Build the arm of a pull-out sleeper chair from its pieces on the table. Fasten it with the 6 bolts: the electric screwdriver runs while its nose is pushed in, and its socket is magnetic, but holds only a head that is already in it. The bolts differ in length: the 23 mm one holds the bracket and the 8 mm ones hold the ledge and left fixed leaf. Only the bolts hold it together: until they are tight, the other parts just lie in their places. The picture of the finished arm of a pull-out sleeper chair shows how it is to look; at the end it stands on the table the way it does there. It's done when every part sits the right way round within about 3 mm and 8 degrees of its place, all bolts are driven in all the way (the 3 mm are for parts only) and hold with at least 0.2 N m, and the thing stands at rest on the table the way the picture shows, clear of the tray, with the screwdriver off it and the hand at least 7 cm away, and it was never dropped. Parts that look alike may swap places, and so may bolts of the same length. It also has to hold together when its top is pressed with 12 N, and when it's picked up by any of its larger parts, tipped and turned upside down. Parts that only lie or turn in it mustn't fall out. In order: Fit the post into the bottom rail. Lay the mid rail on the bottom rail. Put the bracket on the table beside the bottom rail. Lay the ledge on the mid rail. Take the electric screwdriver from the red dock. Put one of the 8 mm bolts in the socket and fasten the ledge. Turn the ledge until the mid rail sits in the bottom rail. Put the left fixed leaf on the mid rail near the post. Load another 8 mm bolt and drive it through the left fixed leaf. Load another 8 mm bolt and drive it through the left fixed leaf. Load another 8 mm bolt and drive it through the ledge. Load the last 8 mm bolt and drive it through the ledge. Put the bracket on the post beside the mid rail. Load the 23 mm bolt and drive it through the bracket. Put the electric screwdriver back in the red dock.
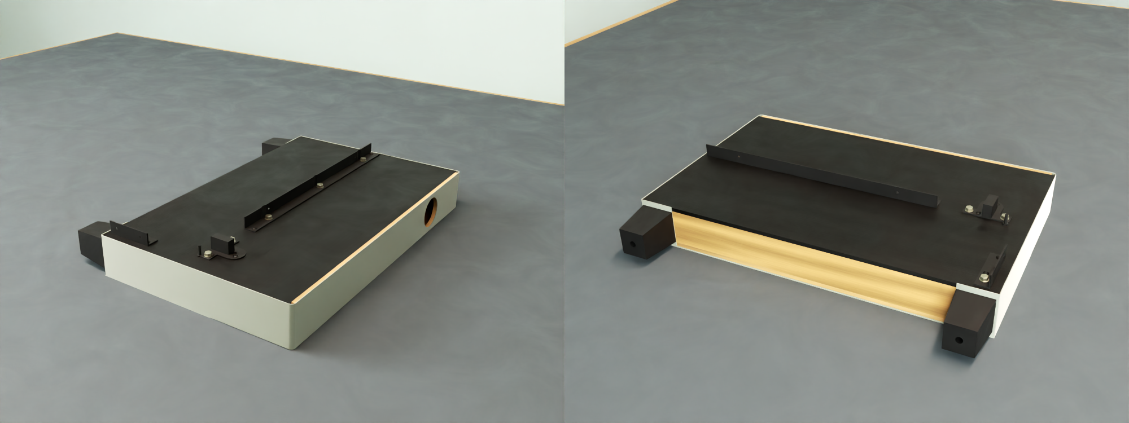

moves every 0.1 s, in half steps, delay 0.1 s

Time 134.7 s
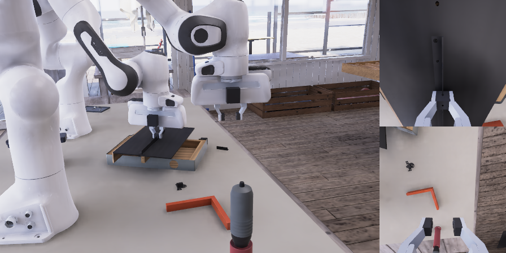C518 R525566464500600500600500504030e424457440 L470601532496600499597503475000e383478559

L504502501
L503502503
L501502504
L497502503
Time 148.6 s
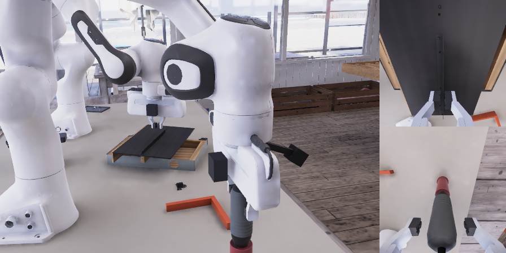C518 R520575374500600500521500402066e437461430 L470592533497600500597503474006e381473564

hold
R500500500500500500460
R500500500500500500460
R500500500500500500460
R500500500500500500460
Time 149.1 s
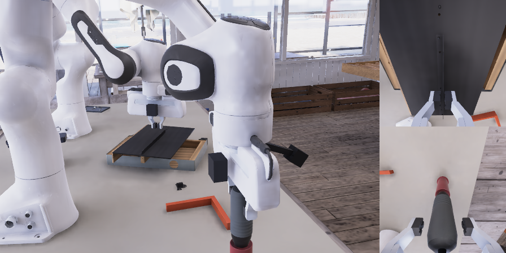C518 R520576374500600500521500402052e437461430 L470592533497600500597503474006e381473564

R500500500500500500462
hold
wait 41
L503500511499494502500
L508500525501490502500
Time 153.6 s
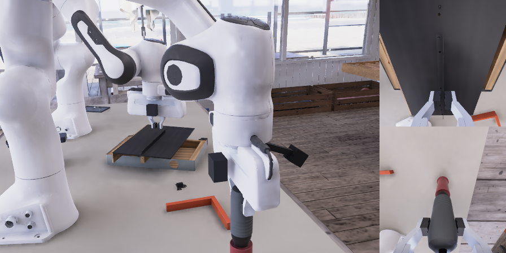C518 R520576374500600500521500402037e437461430 L470592533497600500597503475006e381473564

L517500552501480502500e506498502
L521502576501472502500
L527504594501464502500
L527504598503462503500e521500506
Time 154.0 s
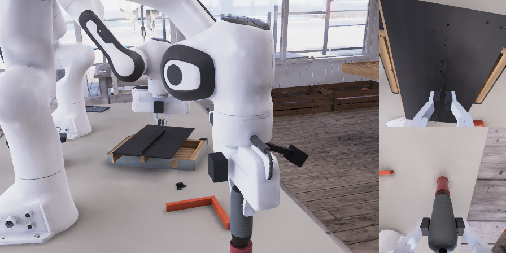C518 R520576374500600500521500402037e437461430 L474593545495600500599505491006e382473565

L529504599503462503500
L529504599503462503500
L529504601503462503500e529508501
L527504598503462503500
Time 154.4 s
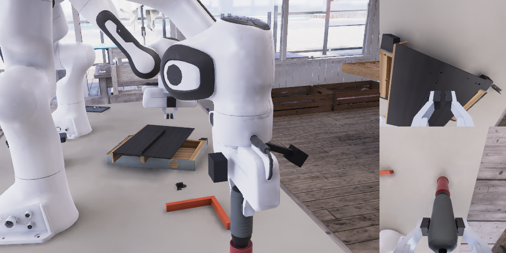C518 R520576374500600500521500402037e437461430 L480593566493600500598507520006e387473567

L523502599503462503500e531510500
L519502600503462503500
L514502601503462503500e532510504
L511502598501462502500
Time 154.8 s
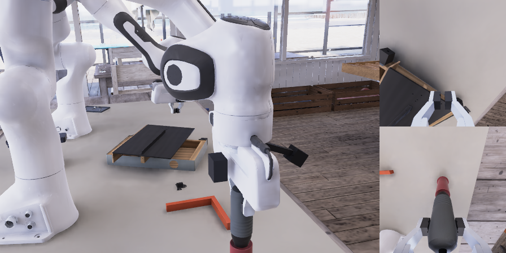C518 R520576374500600500521500402037e437461430 L485594587491600500588509546006e394474567

L505502599501462502500e531508506
L500502599501462502500
L494502600503462503500
L490502601503462503500e530508510
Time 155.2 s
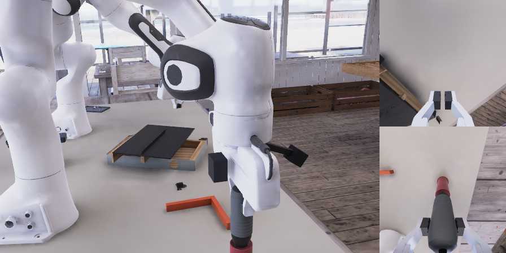C518 R520576374500600500521500402037e437461430 L485594608489599497571510569006e401476569

L484502599501462502500
L480502598502462501500e531508515
L476502599502460501500
L472504598502462501500
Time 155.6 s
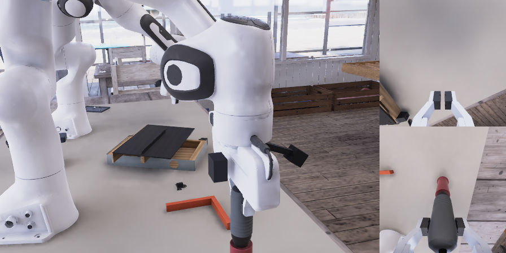C518 R520576374500600500521500402037e437461430 L482595629488599496549510587006e408477573

L468504597502462501500e532508521
L463504592501462502500
L459504591501460502500
L455504591502460501500e531510525
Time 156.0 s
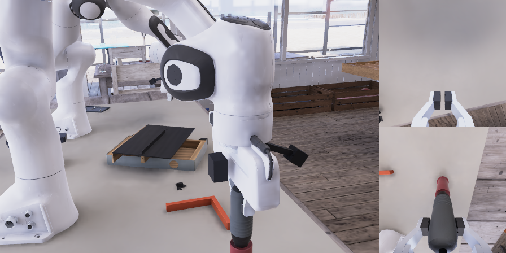C518 R520576374500600500521500402037e437461430 L476596647489599493526509596006e414479577

L450504586504462501500
L445502583504462501500
L441502580502460501500e524506527
L438502577502460501500
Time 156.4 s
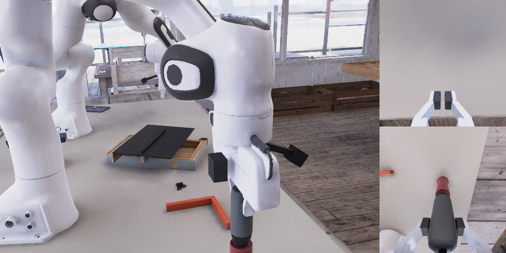C518 R520576374500600500521500402037e437461430 L465596665490599492497508600006e420480583

L433504573504460501500
L429504570504460499500e522506533
L424504569502460499500
L422504566502460501500
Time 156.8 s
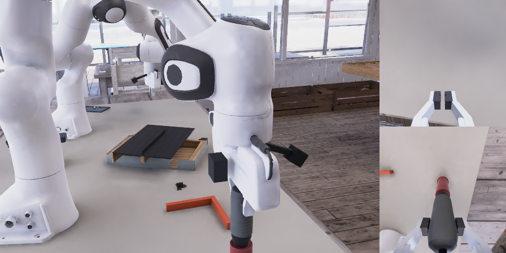C518 R520576374500600500521500402037e437461430 L449597683494599491464506593006e426482590

L419502563504460501500e523510539
L419502557504460501500
L416504552504458501500
L413504547504458501500
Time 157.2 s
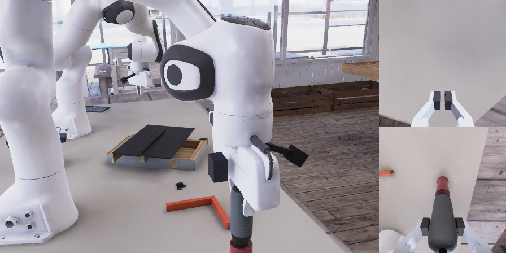C518 R520576374500600500521500402037e437461430 L432598696496600491438504578006e430483599

L411504540504460501500e516510540
L408504535504460499503
L405506530504458499500
L400504527504456501500e508508546
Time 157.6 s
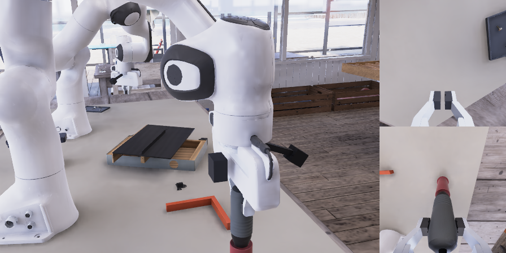C518 R520576374500600500521500402037e437461430 L413599704499600493417503556008e433485608

L399504521506458502500
L398504516506458502500
L395504513504458501500e503508551
L396502511504458501500
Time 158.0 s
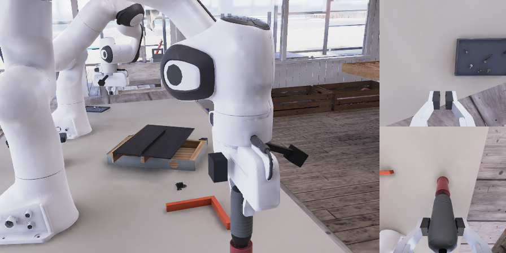C518 R520576374500600500521500402037e437461430 L391600708500600496404501527008e434485618

L400502510506458502500
L404502510506460502500e497512557
L426502507504470501500
L451500505502480501500
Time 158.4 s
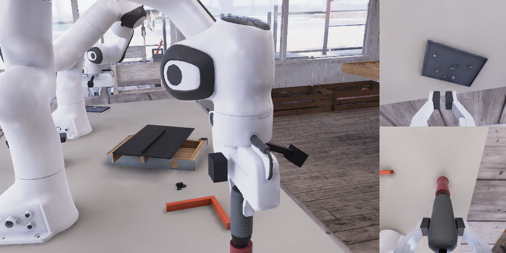C518 R520576374500600500521500402037e437461430 L371600710500600499400500498008e434488630

L476500504502490501500
hold
L500500500499500502500
hold
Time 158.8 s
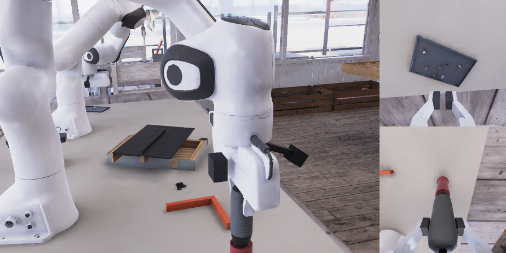C518 R520576374500600500521500402037e437461430 L366601711500600500400500491008e433488635

hold
hold
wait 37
L500502500500496500500
L496504499500490500500
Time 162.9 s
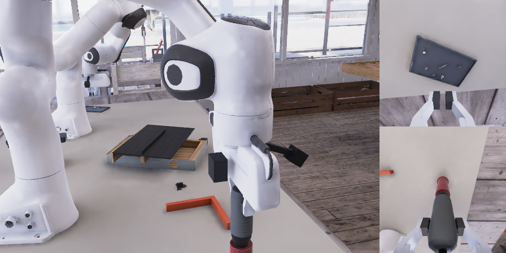C518 R520576374500600500521500402037e437461430 L366601711500600500400500491008e433489635

L490510499500482500500
L484516498500468500500
L478522498500454500500
L474524497500446500500e504524530
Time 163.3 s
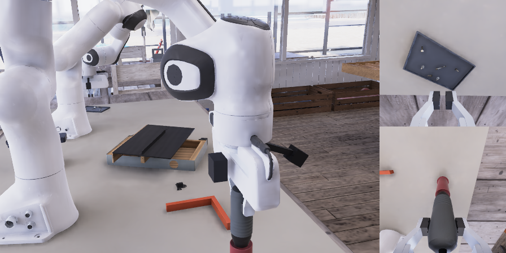C518 R520576374500600500521500402037e437461430 L364603711500600500404499473008e433490637

L472526497500444500500
L472528497500444500500
L474526497500446500500
L474524497500448500500e500522529
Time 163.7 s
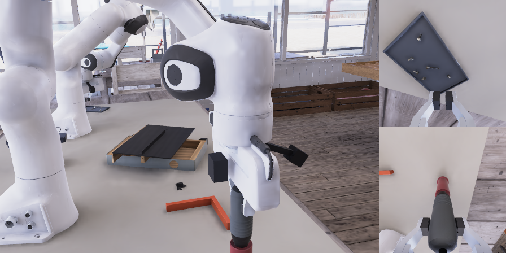C518 R520576374500600500521500402037e437461430 L358609710500600499423499436008e434495644

L478520498502456501500
L486516498502470501500
L492508498500482500500
hold
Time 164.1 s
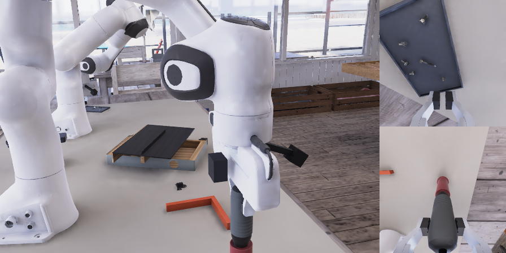C518 R520576374500600500521500402037e437461430 L354613710500600500443500418008e433498649

hold
hold
hold
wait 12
L499504502
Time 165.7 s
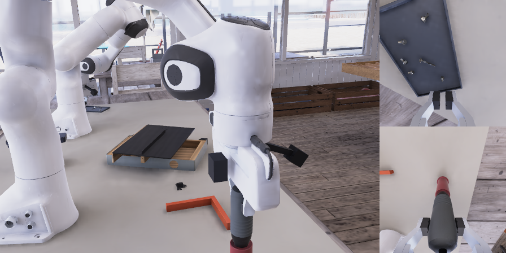C518 R520576374500600500521500402037e437461430 L354613710500600500446499416008e433499650

L499508502
L499510502
L500510500
L498510499
